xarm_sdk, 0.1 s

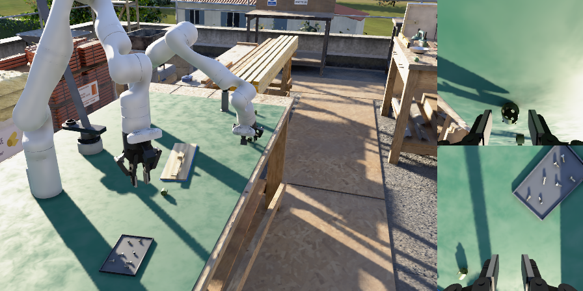R 459 -390 163, 0 0 -100, -63 -77 0, 26. L 613 285 33, -4 62 -78, -100 -6 0, 42. Camera 958 -1223 702, -28 86 -42, 95 31 1
right.set_servo_cartesian([458.7, -390.1, 163.4, 180.0, -0.1, -39.4])
right.set_gripper_position(259)
left.set_servo_cartesian([612.9, 285.2, 33.5, 179.9, 38.4, -86.8])
left.set_gripper_position(414)

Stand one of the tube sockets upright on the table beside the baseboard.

left.set_servo_cartesian([613.3, 287.9, 29.5, 180.1, 38.2, -86.4])
